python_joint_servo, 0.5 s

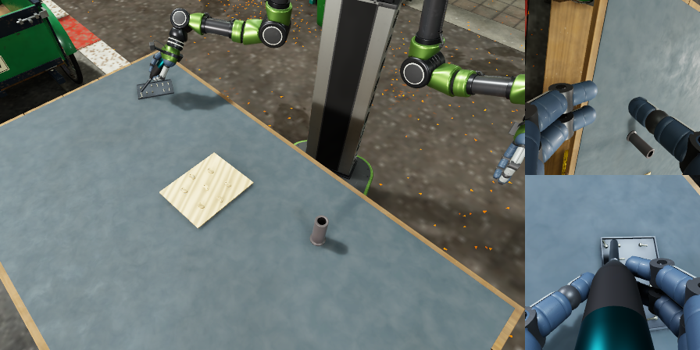R joints 76 -2 97 43 -81 43, 289 -667 113, 29 -59 -75, -74 -63 21, 22, tips 0 -20 145, 12 19 146, -12 18 146. L joints 68 1 112 70 -86 114, 400 541 257, 54 -8 -84, 82 -15 55, 26, tips 0 22 146, 12 -21 147, -12 -21 147. Torso joints 698. Base. Camera 1194 251 992, -56 -28 -78, -44 90 0
right.servo_j([1.325, -0.032, 1.686, 0.745, -1.417, 0.754])
right.gripper.move(0.022)
right.move_thumb(0.000, -0.020, 0.145)
right.move_index(0.012, 0.019, 0.146)
right.move_middle(-0.012, 0.018, 0.146)
left.servo_j([1.191, 0.024, 1.948, 1.222, -1.498, 1.996])
left.gripper.move(0.026)
left.move_thumb(0.000, 0.022, 0.146)
left.move_index(0.012, -0.021, 0.147)
left.move_middle(-0.012, -0.021, 0.147)
torso.move(0.698)
base.move(0.000, 0.000, 0.000)

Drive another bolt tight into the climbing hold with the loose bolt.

right.servo_j([1.576, 0.006, 1.444, 0.720, -1.550, -0.340])
right.gripper.move(0.007)
right.move_thumb(0.000, 0.001, 0.135)
right.move_index(0.012, 0.002, 0.139)
right.move_middle(-0.012, -0.001, 0.139)
left.move_index(0.012, -0.020, 0.147)
